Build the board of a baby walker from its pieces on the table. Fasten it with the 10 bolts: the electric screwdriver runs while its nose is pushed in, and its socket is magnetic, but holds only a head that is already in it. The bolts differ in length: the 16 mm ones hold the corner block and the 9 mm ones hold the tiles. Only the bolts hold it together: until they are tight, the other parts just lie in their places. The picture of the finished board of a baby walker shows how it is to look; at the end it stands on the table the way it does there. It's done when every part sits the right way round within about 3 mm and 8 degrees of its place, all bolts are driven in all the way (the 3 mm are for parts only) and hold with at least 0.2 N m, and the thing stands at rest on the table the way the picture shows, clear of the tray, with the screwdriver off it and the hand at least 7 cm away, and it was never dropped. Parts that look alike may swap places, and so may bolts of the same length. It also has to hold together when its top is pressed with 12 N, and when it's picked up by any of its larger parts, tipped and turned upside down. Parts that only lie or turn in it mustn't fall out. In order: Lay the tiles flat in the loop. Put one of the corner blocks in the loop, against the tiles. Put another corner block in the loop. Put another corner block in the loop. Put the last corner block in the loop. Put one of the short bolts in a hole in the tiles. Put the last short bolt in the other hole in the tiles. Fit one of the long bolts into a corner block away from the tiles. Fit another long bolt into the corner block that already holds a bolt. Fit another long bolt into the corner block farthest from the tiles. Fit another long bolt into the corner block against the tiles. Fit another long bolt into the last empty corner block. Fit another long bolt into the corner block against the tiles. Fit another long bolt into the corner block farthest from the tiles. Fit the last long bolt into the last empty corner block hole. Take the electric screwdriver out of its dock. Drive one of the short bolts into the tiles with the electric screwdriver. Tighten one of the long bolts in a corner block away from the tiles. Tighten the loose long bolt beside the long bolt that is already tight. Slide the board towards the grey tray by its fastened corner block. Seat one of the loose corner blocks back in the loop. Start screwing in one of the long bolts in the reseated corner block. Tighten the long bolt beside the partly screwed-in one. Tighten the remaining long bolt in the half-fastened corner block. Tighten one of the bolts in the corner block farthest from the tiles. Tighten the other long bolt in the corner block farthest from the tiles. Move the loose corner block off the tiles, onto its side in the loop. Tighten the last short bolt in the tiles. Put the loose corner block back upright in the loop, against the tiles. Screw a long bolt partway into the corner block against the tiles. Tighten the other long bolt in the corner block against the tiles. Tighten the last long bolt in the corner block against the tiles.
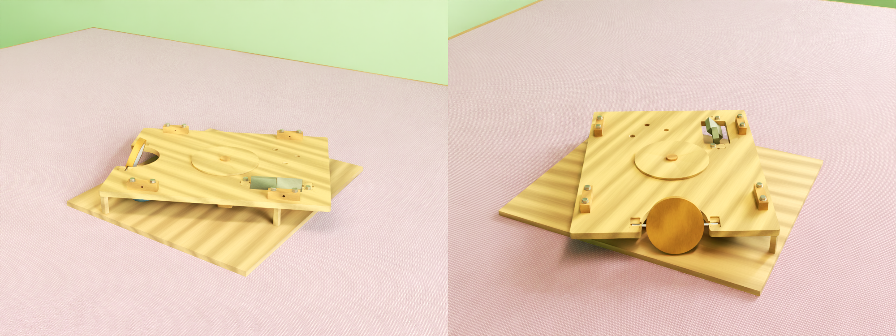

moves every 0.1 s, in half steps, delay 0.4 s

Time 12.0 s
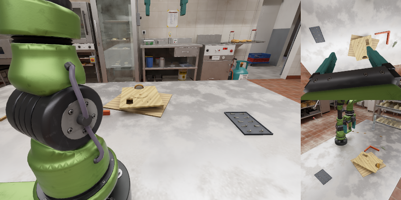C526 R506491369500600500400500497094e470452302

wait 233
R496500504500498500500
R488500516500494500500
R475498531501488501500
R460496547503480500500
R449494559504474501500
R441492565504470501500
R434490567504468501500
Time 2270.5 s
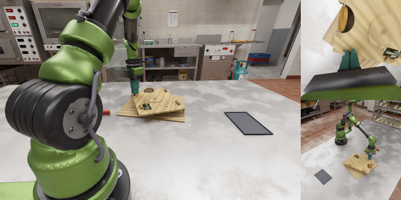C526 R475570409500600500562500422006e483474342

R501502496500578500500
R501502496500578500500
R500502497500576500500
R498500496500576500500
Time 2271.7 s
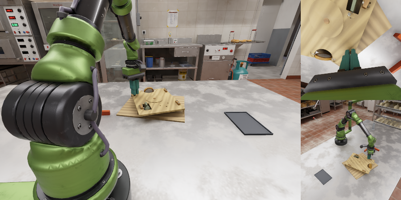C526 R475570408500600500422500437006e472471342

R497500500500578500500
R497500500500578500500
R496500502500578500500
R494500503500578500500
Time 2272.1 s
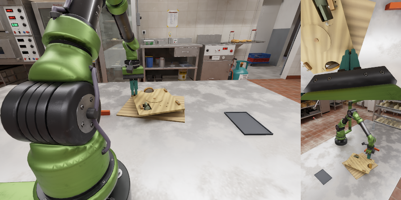C526 R474570407500600500401500489006e468471342

R496500504500576500500e486502503
R496500504500576500500
R497500503501578501500
R497500503501578501500
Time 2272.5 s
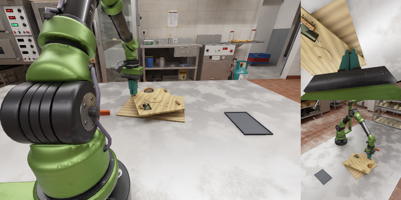C526 R474570407500600500411500545006e464471342

R499502504500578500500
R499502504500578500500
R499502504501568499500
R499502504501552499500
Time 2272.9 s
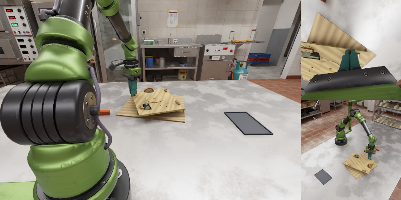C526 R473570408500600500449500586006e460472343

R500502503501534501505
R499502501501516501500
hold
R499502501
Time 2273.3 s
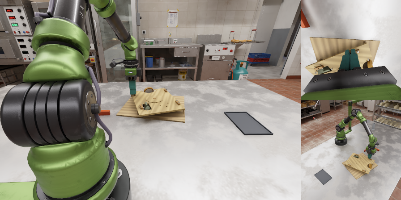C526 R473570408501600500502500600006e456473344

hold
hold
R501500499500490500500
R500500497500476500500
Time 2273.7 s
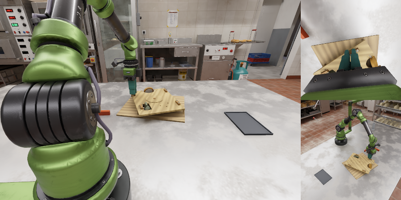C526 R472571409501600500518500598011e454473344

R500500497500456500500
R500500497500438500500
R500500497500426500500
R501500496500422500500
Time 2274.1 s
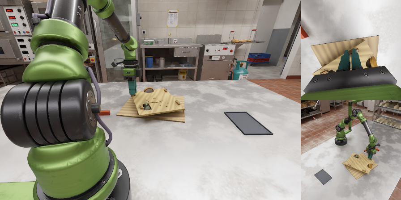C526 R473571409500600501515499599011e455473344

R501500496499422499500
R503498497499422499500
R503498497500422500500
R503498497500424500500
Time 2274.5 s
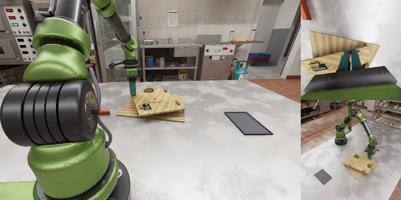C526 R473571408500600501481499598011e458472343

R503500497500424500500
R503500500500422500500
R503502500499422499500
R504500501499422499500
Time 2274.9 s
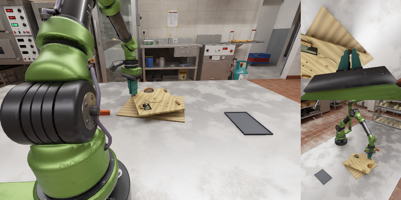C526 R473571407500600501425500566011e462471342

R506500500500422500500
R506500500500424500500
R506500500500424500500
R504502501500422500500
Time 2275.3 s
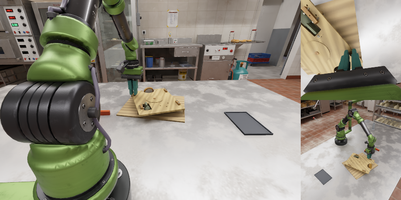C526 R473571407500600500401500516011e467471342

R503500503500422500500
R503500503499422499500
R503500503499422499500
R502500504500422500500
